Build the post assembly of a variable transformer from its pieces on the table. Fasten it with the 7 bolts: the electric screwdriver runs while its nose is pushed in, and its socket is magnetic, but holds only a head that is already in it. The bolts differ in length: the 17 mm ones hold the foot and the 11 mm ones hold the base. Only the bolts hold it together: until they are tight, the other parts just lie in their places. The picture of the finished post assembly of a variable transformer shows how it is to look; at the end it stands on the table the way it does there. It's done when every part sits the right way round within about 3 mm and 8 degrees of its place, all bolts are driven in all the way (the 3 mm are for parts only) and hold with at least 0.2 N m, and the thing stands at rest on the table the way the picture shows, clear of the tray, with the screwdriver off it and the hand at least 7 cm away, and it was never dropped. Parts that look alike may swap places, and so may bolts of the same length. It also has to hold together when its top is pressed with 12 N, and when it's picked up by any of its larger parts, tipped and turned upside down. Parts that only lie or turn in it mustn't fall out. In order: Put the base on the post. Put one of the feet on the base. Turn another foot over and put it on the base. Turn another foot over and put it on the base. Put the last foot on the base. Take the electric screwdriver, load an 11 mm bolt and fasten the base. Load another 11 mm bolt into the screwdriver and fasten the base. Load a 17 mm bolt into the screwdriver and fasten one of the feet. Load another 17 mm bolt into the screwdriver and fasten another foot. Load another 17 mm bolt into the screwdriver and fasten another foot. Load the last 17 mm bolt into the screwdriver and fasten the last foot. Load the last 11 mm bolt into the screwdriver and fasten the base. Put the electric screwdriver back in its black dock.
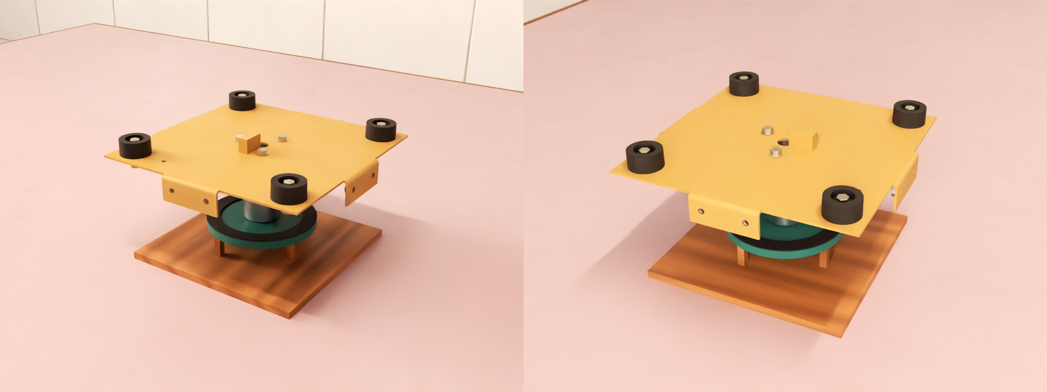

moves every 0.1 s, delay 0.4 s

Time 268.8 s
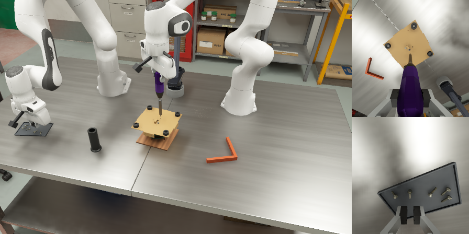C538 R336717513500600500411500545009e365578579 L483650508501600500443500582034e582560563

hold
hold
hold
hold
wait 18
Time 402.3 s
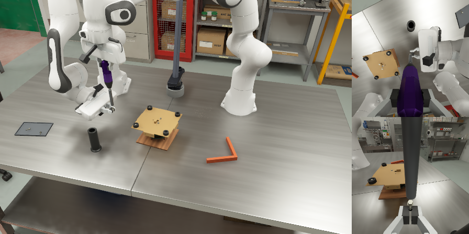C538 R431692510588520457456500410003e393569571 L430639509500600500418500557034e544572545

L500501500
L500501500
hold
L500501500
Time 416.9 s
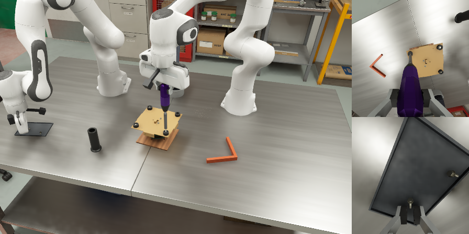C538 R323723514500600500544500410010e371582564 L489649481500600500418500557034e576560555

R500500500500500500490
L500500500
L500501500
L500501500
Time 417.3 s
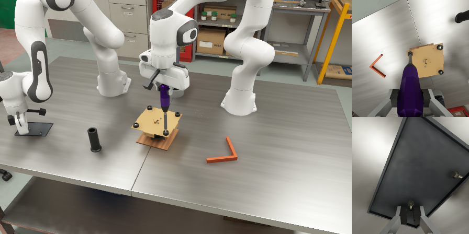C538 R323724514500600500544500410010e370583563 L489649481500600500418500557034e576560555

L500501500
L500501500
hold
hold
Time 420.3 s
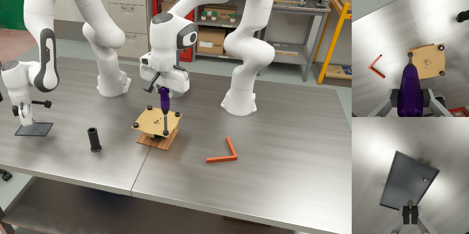C538 R335710514500600500533500406003e381573570 L489652481500600500418500557034e575560554

R545492498495510487500 L501499501
R542493499493510480500
R542493498492510476500 L500500501
R543493497492510474500
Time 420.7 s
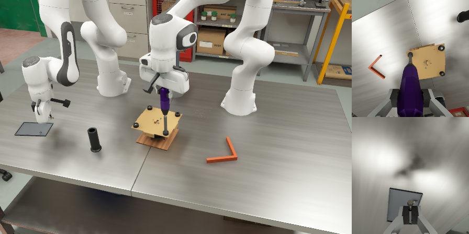C538 R360705513502600499511499401003e394566577 L489652481501600500418500557034e575561554

R545492498492510472500
R546489499493509471500 L499500500
R547488499493509470500 L499500499
R547488498494508469500
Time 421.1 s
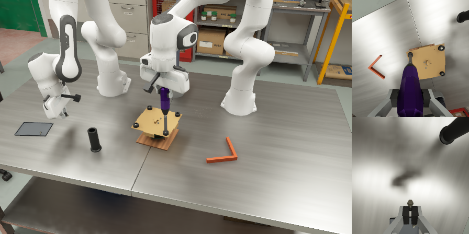C538 R378703513532594485493486401003e398564581 L489652481500600500418500557034e575560554

R548487498494508468500
R549487499495507468500 L501500500
R549488498496506469500
R547489497496504471500
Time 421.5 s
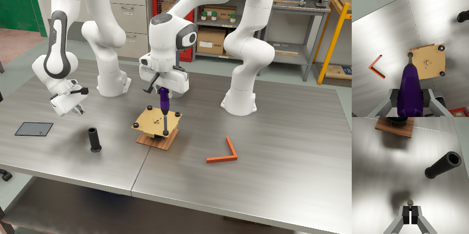C538 R399698513564571470473484405003e400563583 L489652481501600500418501557034e575561554

R540492496496503475500
R530496495497502480500
R521499494499501488500
R514500494
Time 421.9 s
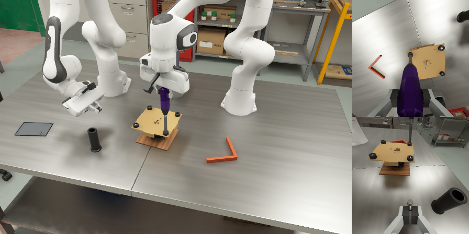C538 R418693512583540461460493409003e397565580 L489652481500600500418500557034e575560554

R507500496
hold
hold
R500500499
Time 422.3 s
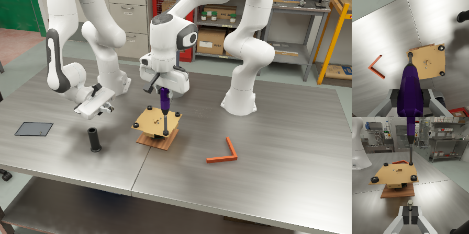C538 R430692510589519458457501410003e393569571 L489652481500600500418500557034e575560554

hold
hold
hold
hold
hold
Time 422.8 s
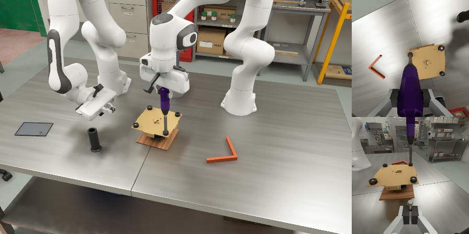C538 R431692510589519458457501410003e393569570 L489652481500600500418500557034e575560554

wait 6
L500499500
hold
L499499498
L500499498
hold
L501499500
L501499501
L501499502
hold
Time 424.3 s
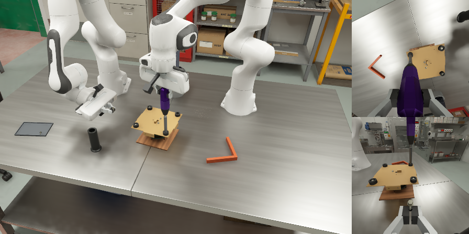C538 R431692510589519458457501410003e393569570 L489652480500600501418500557034e575561554

L500499502
L499499502
hold
L498500500
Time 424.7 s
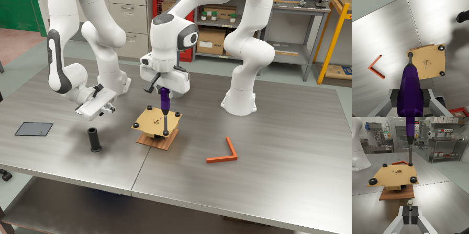C538 R431692510589519458457501410003e393569570 L489652481500600500418500557034e575560554

hold
L498499500
hold
L499499499
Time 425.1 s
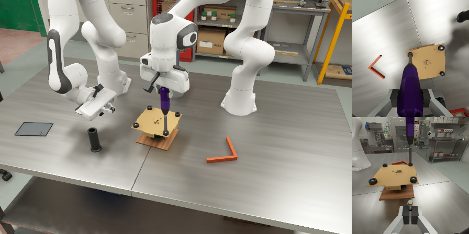C538 R431692510589519458457501410003e393569570 L489652481500600499418500557034e575560555

L500499499
L502500500
hold
hold
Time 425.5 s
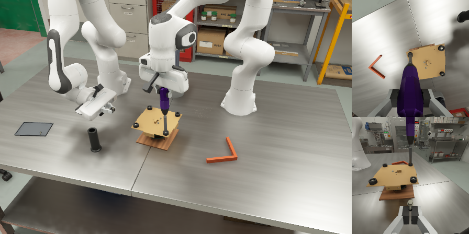C538 R431692510589519458457501410003e393569570 L488652481501600500418501557034e575561554

hold
hold
hold
hold
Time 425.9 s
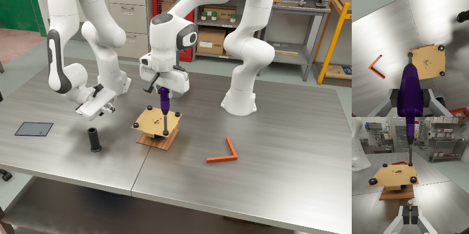C538 R431692510589519458457501410003e393569570 L489652481500600500418500557034e575560554

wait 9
L500502500
L500503500
L500504500
L500504500
L500504500
L500504500
hold
L500504500
hold
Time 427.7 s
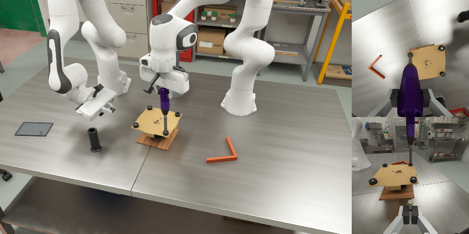C538 R431692510589519458457501410003e393569570 L489653481500600500418500557034e575561554

L500504500
hold
hold
hold
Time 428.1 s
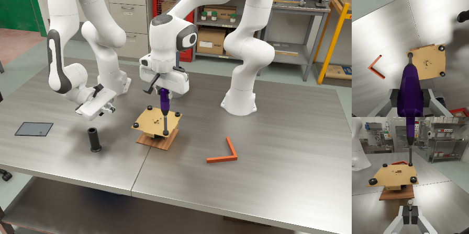C538 R431692510589519458457501410003e393569570 L489653481501600500418500557034e575561554

L500504500
hold
L500504500
hold
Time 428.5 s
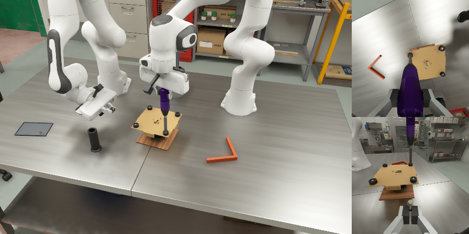C538 R431692510589519458457501410003e393569570 L489653481501600500418500557034e574561554

L501504500
hold
hold
L500504500
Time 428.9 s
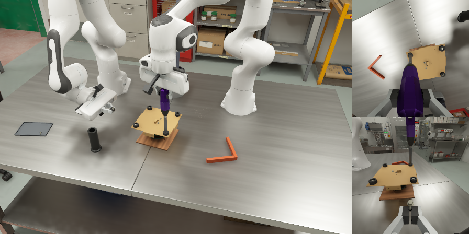C538 R431692510589519458457501410003e393569570 L489654481501600500418500557034e574561554

hold
L500504500
L500504500
hold
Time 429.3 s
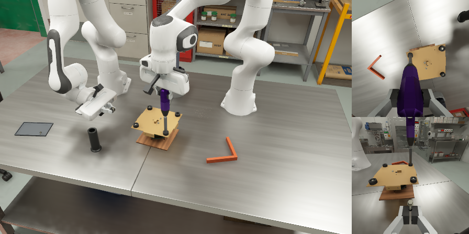C538 R431692510589519458457501410003e393569570 L489654481500600500418500557034e574561554

L500504500
hold
L500504500
hold
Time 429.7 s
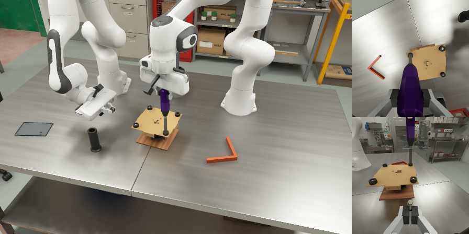C538 R431692510589519458457501410003e393569570 L489654481500600500418500557034e574561554

L500505500
hold
hold
hold
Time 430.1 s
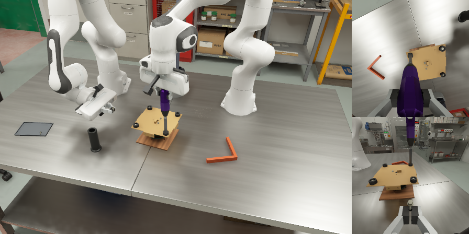C538 R431692510589519458457501410003e393569570 L489654481501600500418500557034e574561554

hold
hold
hold
hold
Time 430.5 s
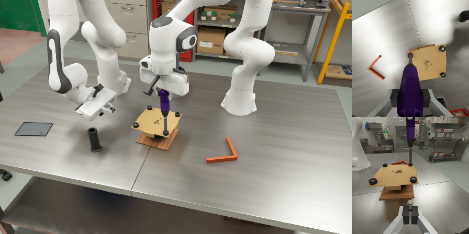C538 R431692510589519458457501410003e393569570 L489655481501600500418500557034e574561553

L500502500
L500500500500499500500
L501498500500497500500
L501497500500497501500
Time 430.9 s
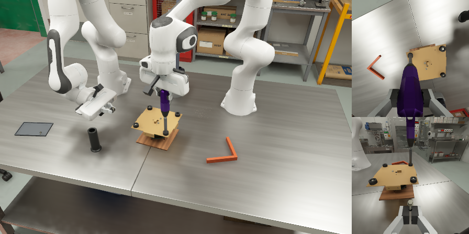C538 R431692510589519458457501410003e393569570 L489655481501600500417500556035e574561553

L501496500500497500500
L499494500
L499492500500498500500
L499489500
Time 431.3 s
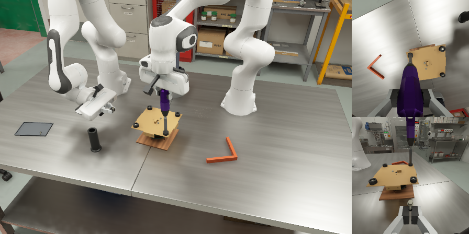C538 R431692510589519458457501410003e393569570 L489654481501600500416500555035e574561554

L500486500
L500483500
L500483500
L500487499
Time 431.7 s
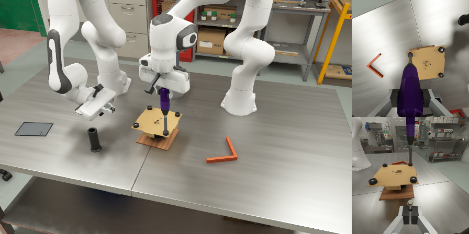C538 R431692510589519458457501410003e393569570 L489652481500600500414500552035e575560554

L500491499
hold
hold
hold
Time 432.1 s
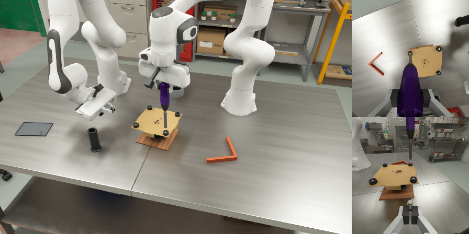C538 R431692510589519458457501410003e393569570 L489646481500600500414500552035e577560556

hold
hold
hold
hold
hold
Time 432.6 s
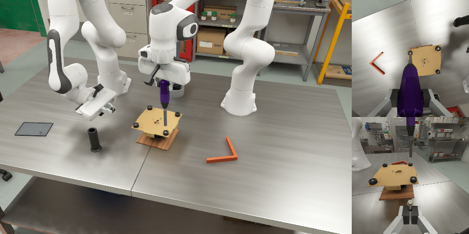C538 R431692510589519458457501410003e393569570 L489644481500600500414500552035e577560556

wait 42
L497498502
L492497504500501500500
L482495509500502500500
L471493513500503500500
L462491518500505500500
L457491520500505500500
L455491523500505500500
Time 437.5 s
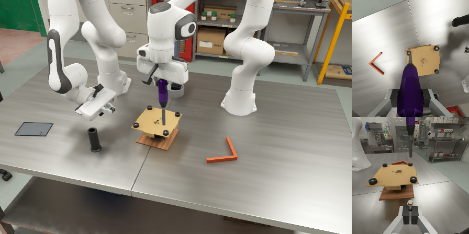C538 R431692510589519458457501410003e393569570 L485643482500600500415500553035e575560555

L455491525500506500500
L455489524500506501500
L454489522500505501500
L454490521500505500500
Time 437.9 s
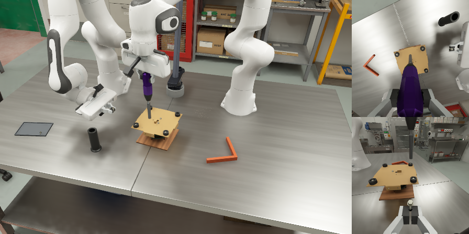C538 R431692510589519458457501410003e393569570 L470641490501600500418500558035e570561553

L454492522500505500500
L457496521500505501500
L461501519500505501500
L473507513500504501500
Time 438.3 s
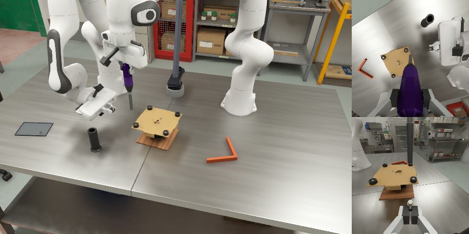C538 R431692510589519458457501410003e393569570 L450636500501600500423500564035e560564549

L486511507e488506501
L496509500
hold
hold
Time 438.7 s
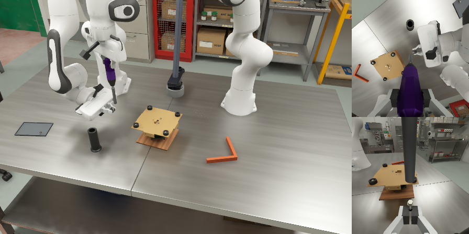C538 R431692510589519458457501410003e393569570 L432636509501600500428500570035e547570545

hold
L500499500
hold
hold
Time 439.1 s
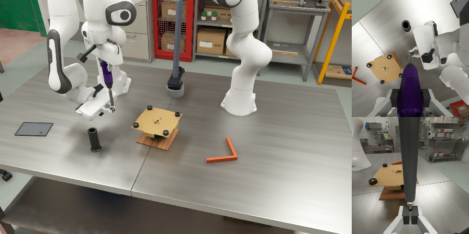C538 R431692510589519458457501410003e393569570 L430639509500600500429500570035e544572545

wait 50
L501499500
L502500499
L502501499
L501501499
L500501500
L499502500
hold
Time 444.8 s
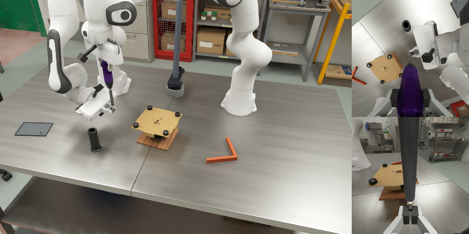C538 R431692510589519458457501410003e393569570 L431639509500600500429500570035e545571546

L500501500
hold
L500500500
L500500500
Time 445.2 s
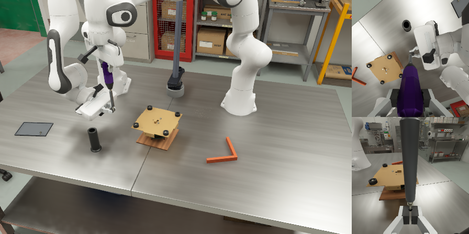C538 R431692510589519458457501410003e393569570 L431641509500600500429500570035e544572545

L500501501
hold
L501500500
L501500499
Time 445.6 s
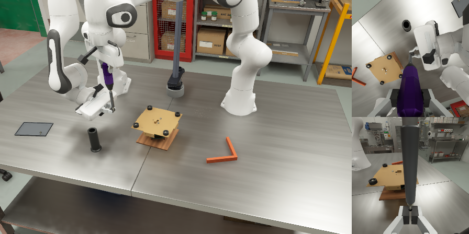C538 R431692510589519458457501410003e393569570 L431641509500600500429500570035e544572545

L500500499
L500500499
hold
L501499500
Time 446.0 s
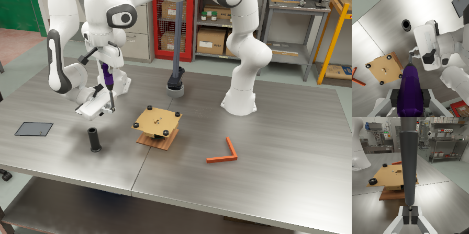C538 R431692510589519458457501410003e393569570 L431642509500600500429500570035e544572545

L501499501
hold
L499500501
hold
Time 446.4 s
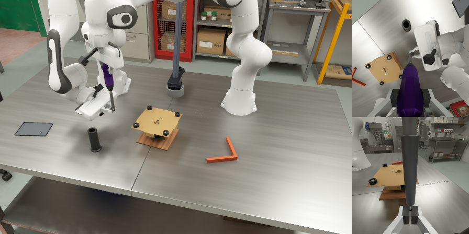C538 R431692510589519458457501410003e393569570 L431642509500600500429500570035e544572545

L499500501
L499499500
hold
L499499499
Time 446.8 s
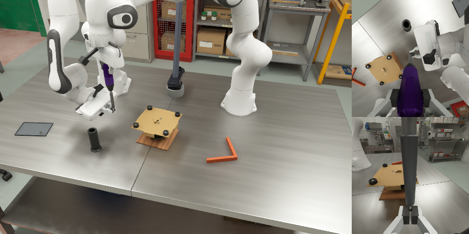C538 R431692510589519458457501410003e393569570 L431642509500600500429500570035e544572545

L500499499
L501500500
hold
hold
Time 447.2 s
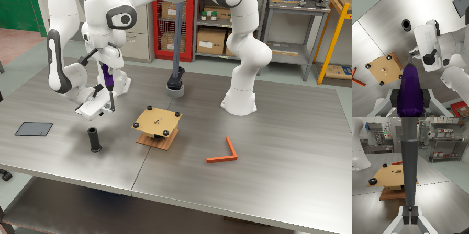C538 R431692510589519458457501410003e393569570 L430643509500600500429500570035e544572545

hold
hold
hold
hold
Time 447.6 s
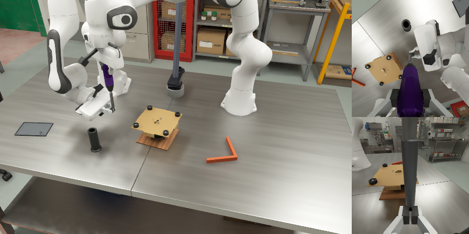C538 R431692510589519458457501410003e393569570 L431643509500600500429500570035e544572545

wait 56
R500500500500500500514
R500500500500500500506
hold
hold
hold
hold
R499500501 L500497500
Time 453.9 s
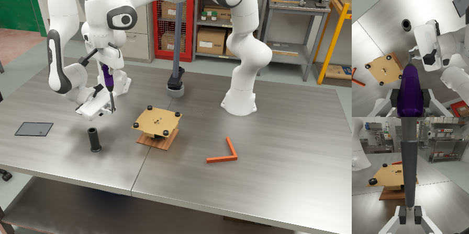C538 R431692510589519458457501410017e393569570 L431643509500600500429500570035e544572545

R494499503 L500493500
R486498505499500501500 L504488500
R476498508498499504500 L518488501
R469498509496498508505 L532491502
R467501506493496516500 L543496503
